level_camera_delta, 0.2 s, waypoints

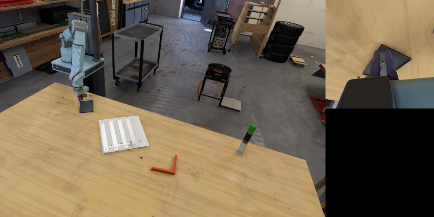R -526 901 1255, 0 100 0, 53 0 85, 11. Base. Camera 1691, 7 58 81, 99 -12 0

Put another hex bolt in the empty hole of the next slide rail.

R510500493502495504500 B500500500
